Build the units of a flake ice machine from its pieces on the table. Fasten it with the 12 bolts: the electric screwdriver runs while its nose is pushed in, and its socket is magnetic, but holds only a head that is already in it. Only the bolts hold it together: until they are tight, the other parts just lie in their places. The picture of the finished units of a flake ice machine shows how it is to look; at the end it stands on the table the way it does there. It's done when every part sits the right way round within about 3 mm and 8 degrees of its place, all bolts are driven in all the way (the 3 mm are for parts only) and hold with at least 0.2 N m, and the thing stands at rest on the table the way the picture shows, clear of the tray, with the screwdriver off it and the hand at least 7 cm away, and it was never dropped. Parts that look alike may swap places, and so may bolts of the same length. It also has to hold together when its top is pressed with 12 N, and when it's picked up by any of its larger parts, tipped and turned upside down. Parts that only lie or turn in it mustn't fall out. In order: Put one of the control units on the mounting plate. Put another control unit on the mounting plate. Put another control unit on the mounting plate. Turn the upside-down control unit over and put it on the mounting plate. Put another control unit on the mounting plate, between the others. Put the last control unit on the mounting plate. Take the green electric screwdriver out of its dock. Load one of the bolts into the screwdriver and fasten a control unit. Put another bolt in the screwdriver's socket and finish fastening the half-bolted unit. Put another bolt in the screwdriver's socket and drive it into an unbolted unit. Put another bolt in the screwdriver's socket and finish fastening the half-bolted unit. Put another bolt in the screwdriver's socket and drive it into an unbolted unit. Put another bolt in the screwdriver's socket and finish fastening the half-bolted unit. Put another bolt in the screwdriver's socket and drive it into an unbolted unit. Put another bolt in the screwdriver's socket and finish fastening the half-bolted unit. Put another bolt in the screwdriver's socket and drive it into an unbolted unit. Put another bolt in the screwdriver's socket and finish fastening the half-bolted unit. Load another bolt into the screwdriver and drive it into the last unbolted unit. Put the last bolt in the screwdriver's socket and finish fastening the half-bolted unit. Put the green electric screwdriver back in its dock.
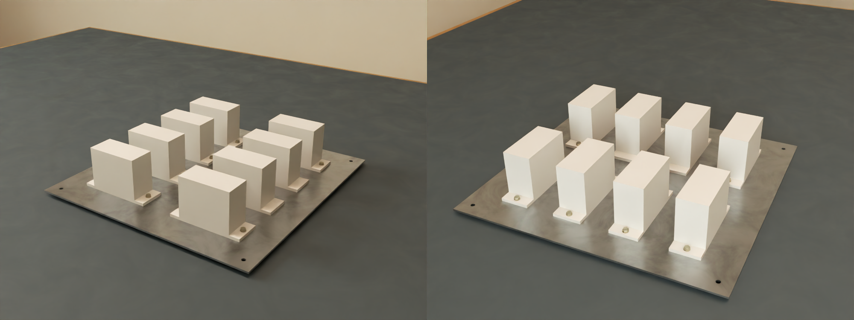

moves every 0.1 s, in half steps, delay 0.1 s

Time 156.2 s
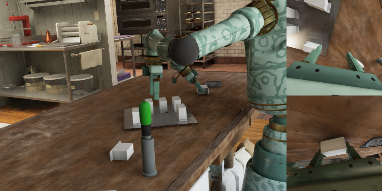C515 R574616699562578500501500600066e606545694 L502588566495600499514499401081e527534497

R502470500
R502482500
hold
hold
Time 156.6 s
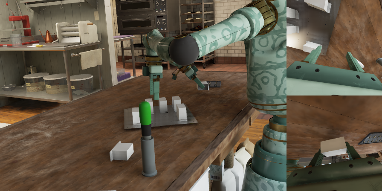C515 R575612699562578500501500600066e606543696 L502588566495600499514499401081e527534497

hold
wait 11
R500494498 L502500498
R496474496500498508500 L502500492
R489450488501498516500 L499500484502500498500
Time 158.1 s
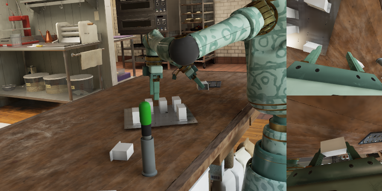C515 R574610698561579500500499600066e607541697 L502588565495600499514499401081e527534497

R481430471501500524500 L499498482502500496500
R472424453499500530500 L499498484500500496500
R465428438500498534500 L500498490500500496500
R460438426500498536500
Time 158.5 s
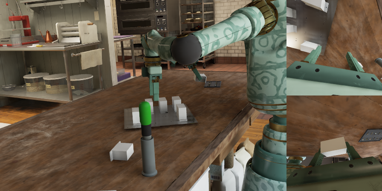C515 R568596689542591502499498600066e613533704 L502588562498600499514500401081e528533495

R456450418498498536500e500478506
R454460414498498536500
R452468410498498536500
R451474406500498536500
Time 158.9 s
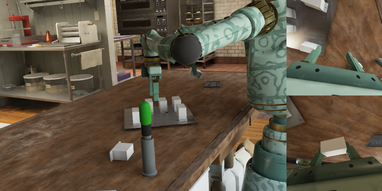C515 R560588674520598502498498600066e613530705 L502588562498600499514500401081e528533495

R451482404500498536500
R449486402498498536500
R445492400498498538500
R443496403498498538500
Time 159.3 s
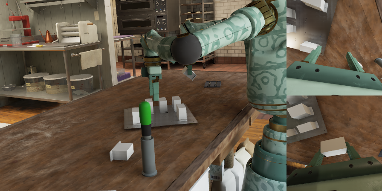C515 R549585654494600502497498600066e608532701 L502588562498600499514500401081e528533495

R445500402498498538500
R447504402498498538500
R449508400498498538500
R451508400498498536500e471548441
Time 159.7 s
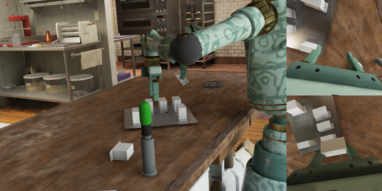C515 R535586631464593501497498600066e598540689 L502588562498600499514500401081e528533495

R453510404498498536500
R452516408498498538500
R452526410498496538500
R456536408498496538500
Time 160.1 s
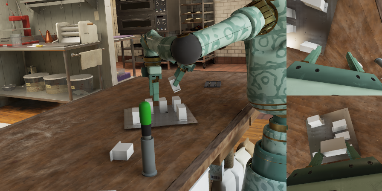C515 R526589614443582499496498600066e594547679 L502588562498600499514500401081e528533495

R458546414498498538500
R462556422498498536500
R473564441497498526500
R484566459499498514500
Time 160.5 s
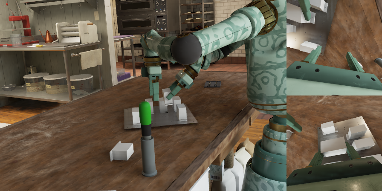C515 R516599596425566497495498600066e592558664 L502588562498600499514500401081e528533495

R493558478500498506500
R500548490
R502528498
hold
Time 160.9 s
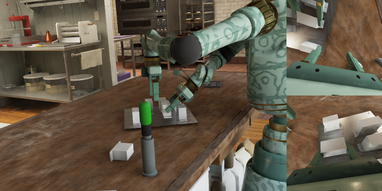C515 R515611592422563496494498600066e594563657 L502588562498600499514500401081e528533495

hold
hold
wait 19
R502502500
R500508502
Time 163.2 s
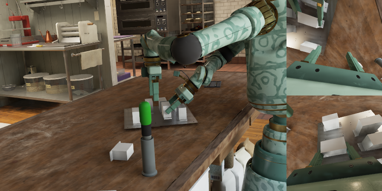C515 R514611592422563496494498600066e594563657 L502588562498600499514500401081e528533495

R500510502
R502508502
R502506502
R500504500
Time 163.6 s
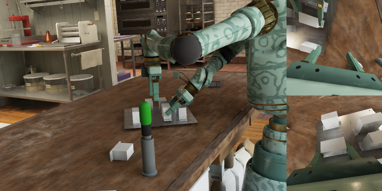C515 R515613593422563496494498600066e594564657 L502588562498600499514500401081e528533495

R498504500
R500502498
R502502498
hold
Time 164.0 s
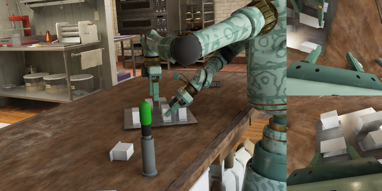C515 R514615592422563496494498600066e594564656 L502588562498600499514500401081e528533495

R500502500
R500502502
R500504502
R498504502
R500498500
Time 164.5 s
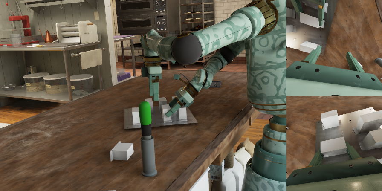C515 R515615593422563497494498600066e594564656 L502588562498600499514500401081e528533495

hold
hold
hold
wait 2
R500500502
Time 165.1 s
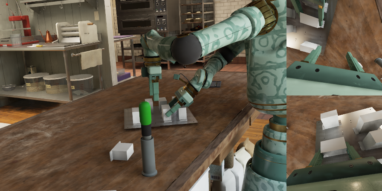C515 R514615592422563496494498600066e594564656 L502588562498600499514500401081e528533495

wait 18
R500498500
hold
R502500500
hold
R502502500
R500502500
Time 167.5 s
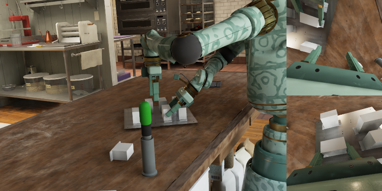C515 R515615593422563496494498600066e594564656 L502588562498600499514500401081e528533495

R500502500
R500504500
hold
R500498500
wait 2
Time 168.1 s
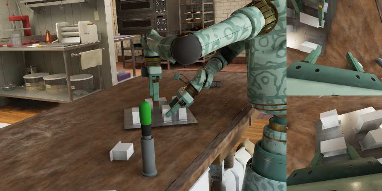C515 R515615593422563496494498600066e595564656 L502588562498600499514500401081e528533495

hold
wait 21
R502500500500500502515
hold
hold
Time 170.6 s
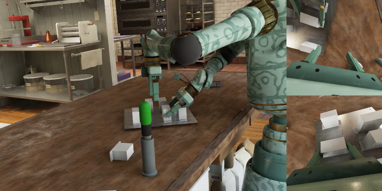C515 R515615593422562497494498600081e595564656 L502588562498600499514500401081e528533495

hold
R500490500
R500474500
R500462502
R500458502
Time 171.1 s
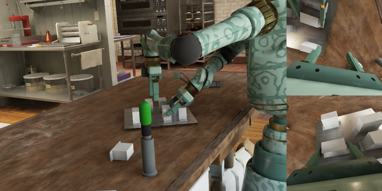C515 R515612593422562497494498600081e594563657 L502588562498600499514500401081e528533495

R500460502
R500464500
R500474500
hold
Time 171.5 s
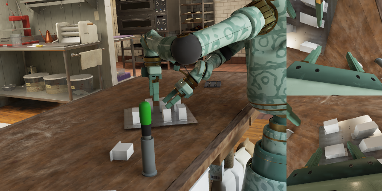C515 R515604593422562496494498600081e593561659 L502588562498600499514500401081e528533495

hold
hold
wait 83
R504496506 L498502496
R509486522500502498500 L489510482500502502500
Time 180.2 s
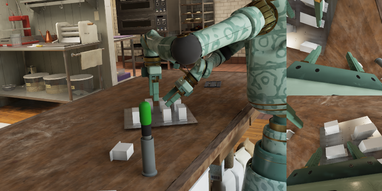C515 R514603593422562497494498600081e593561659 L502588562498600499514500401081e528533495

R518478543500502496500 L481516473498504508500
R527478571502504492500 L475520469499510516500
R534482590502506490500 L473522469499514524500
R537484596499508488500 L473520469497516528500
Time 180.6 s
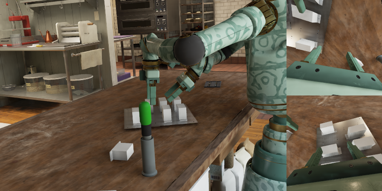C515 R518599602424564498496498600081e595560668 L498591558492600499510500400081e531534491

R539486596499508488500 L473518469497518528506
R541486598501506488500 L475516475499516524500
R543488600501506488500 L481512481501512520500
R539488604501508488500 L487508489501508514500
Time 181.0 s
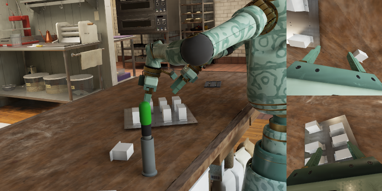C515 R528596625430571502501498600081e606554688 L491596551472596500497499400087e536533484

R539490606499508488500 L492506492500506510500
R539492606499508486500
R541492606499508486500
R543488606499508488500
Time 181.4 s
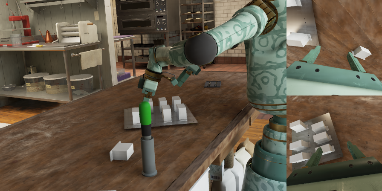C515 R535594644436576505506498600081e616549699 L490597550466594502493499400087e537533483

R543484606499506488500
R541486600499506486500
R539488598499508486500
R539490598499508488500
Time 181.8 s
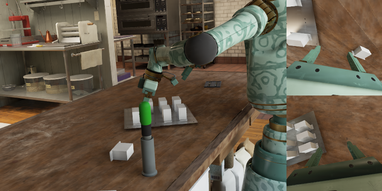C515 R545591669444583508511498599081e634539712 L490597550466594502493499400087e537533483

R541490600499508488500
R545488600499508488500
R543486594497506488500
R538490584498506490500
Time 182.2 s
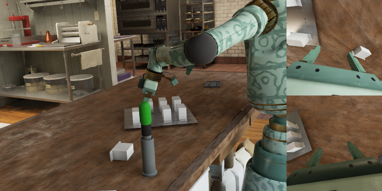C515 R553589687451586510516498599081e644534715 L490597550466594502493499400087e537533483

R529494569500504492500
R520496551500504494500
R512498533
R507500516500502498500
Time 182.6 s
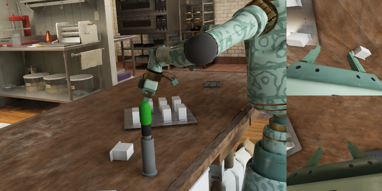C515 R559587703456589510519498598081e653530717 L490597550466594502493499400087e537533483

hold
hold
hold
hold
B497505500
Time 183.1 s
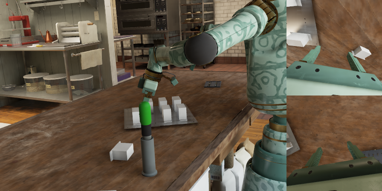C515 R560588705457590510520498598081e653529717 L490597550466594502493499400087e537533483

B491513499
B485522498
B480529497
B476534496
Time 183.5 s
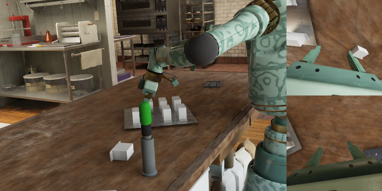C515 R561588699457590510520498598081e654529711 L490597544466594502493499400087e537533477

B475535496
B476535497
B478532497
B481527497
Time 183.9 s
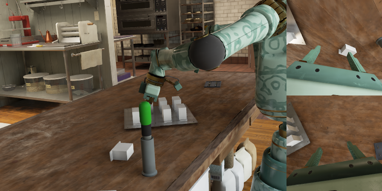C515 R564588680457590511521498598081e657529689 L491597526466594502492499400087e538533457

B487519498
B494509500
hold
hold
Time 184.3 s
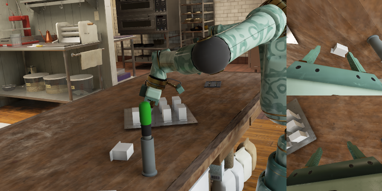C515 R565587672457590511521498598081e658529683 L492597518466594503491500400087e538533451

hold
hold
hold
hold
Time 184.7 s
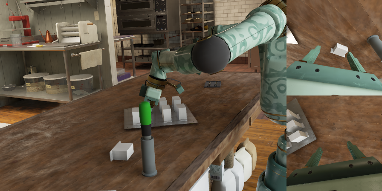C515 R565587672457590511521498598081e658529683 L492597518466594502491499400087e538533451

hold
hold
hold
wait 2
L496502492500502506500
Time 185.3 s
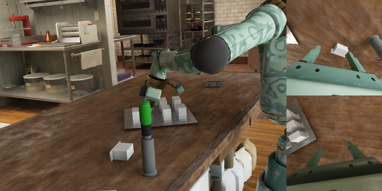C515 R565588672457590511521498598081e658529683 L492597519466594502491499400087e538533451

L487504483501506512500
L481506471503512518500
L474508463505516524500
L470512461505518528500
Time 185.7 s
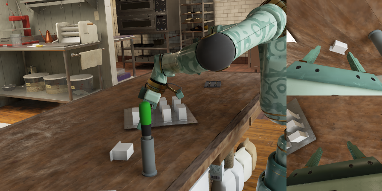C515 R565588672457590511521498598081e658529683 L488598514457590506486499401087e540531448

L468514463505518528500
L471516471505516524500
L477518479505512520500
L483522485503508512500
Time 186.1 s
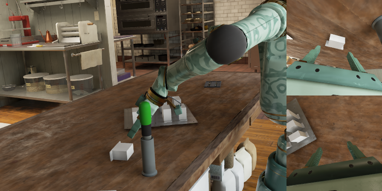C515 R565588672457590511521498598081e658529683 L482601508443581515474499403087e545526442

L488524493
L492516498
L498506500
hold
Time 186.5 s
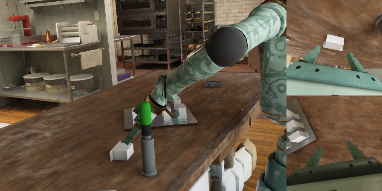C515 R565588672457590511521498598081e658529683 L479605506441579517472499404087e546527442

hold
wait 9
L500502500
L492518504
L482538509
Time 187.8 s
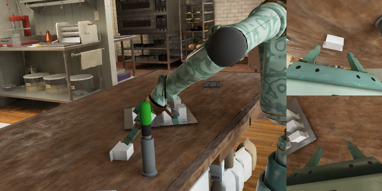C515 R565588672457590511521498598081e658529683 L479606506441579517472499404087e546527442

L473548513
L471550513
L475540511
L478530507
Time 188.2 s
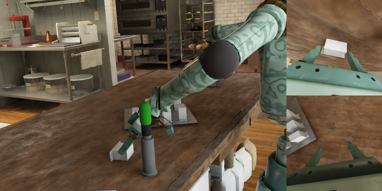C515 R565588672457590511521498598081e658529683 L474616509441579517472499404087e543536447

L488516505
L496506502
hold
L502498498500500502460
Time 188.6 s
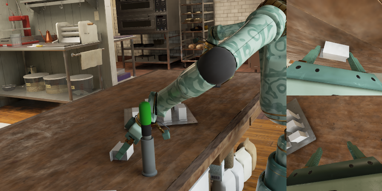C515 R565588672457590511521498598081e658529683 L471619510441579517472499404087e541539450

L502498500500500502460
L500498500500500500460
L500498500502500500490
L500498500502500500490
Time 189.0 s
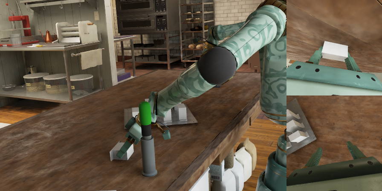C515 R565588672457590511521498598081e658529683 L471619510440578517472499404066e541539450

L500496498500500500490
L500490498
L500478498
L500470500
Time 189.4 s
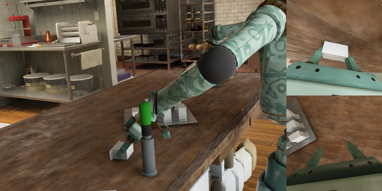C515 R565588672457590511521498598081e658529683 L471618510440578517472499404066e542539449

L502468500
L502470498
L500480498
L500490500
